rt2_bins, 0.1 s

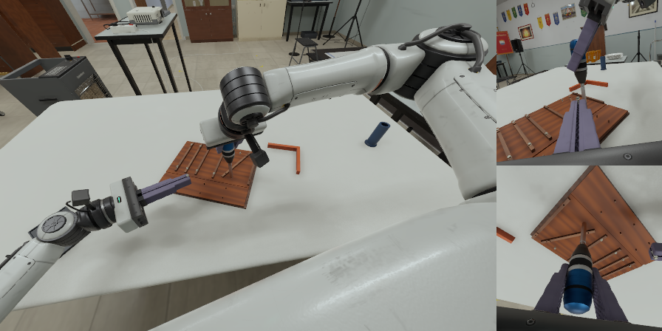R 495 -87 158, 55 5 -84, -8 100 0, 38. L 457 49 105, 26 -96 -12, -97 -26 1, 2. Base. Head -20 50. Camera 142 -26 492, 60 -22 -77, -34 -94 0

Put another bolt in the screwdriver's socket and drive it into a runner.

0 128 128 128 128 128 137 200 128 128 128 128 128 128 255 128 128 128 128 128
